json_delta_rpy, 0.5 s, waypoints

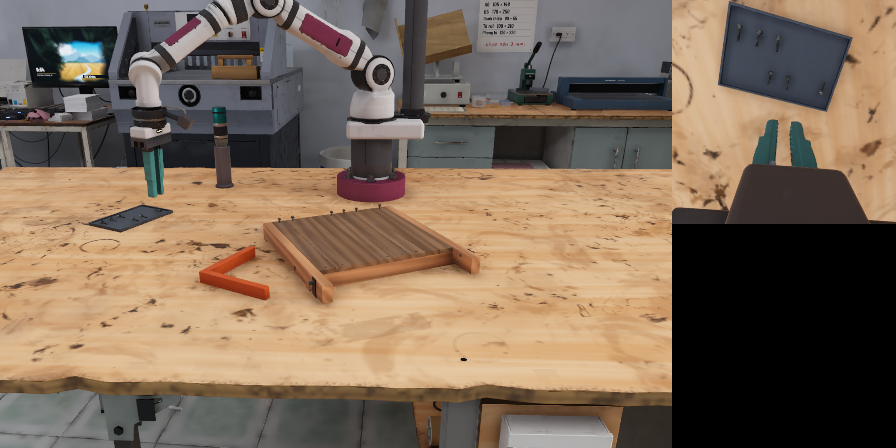R 230 -458 70, -3 -4 -100, -95 30 1, 12. Camera 1349 -32 384, -94 -4 -33, -4 100 -1

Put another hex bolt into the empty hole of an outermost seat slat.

{"arm": {"position": {"x": -13.8, "y": -39.8, "z": -36.4}, "rotation": {"roll": 2.7, "pitch": -1.3, "yaw": -1.8}}}
